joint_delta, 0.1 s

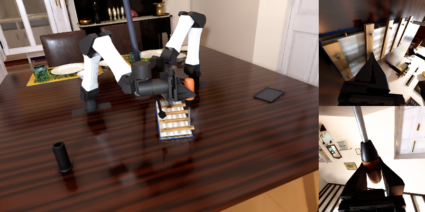R joints 26 26 107 -44 39 0, 485 54 176, 22 97 0, -97 22 0, 37. L joints 68 -8 145 7 115 -60, 269 62 39, 58 -33 -74, 64 -37 67, 0. Camera 1188 -324 542, -84 29 -46, 36 93 -7

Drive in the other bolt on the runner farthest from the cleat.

R500501500502500500490 L500500500500500500501
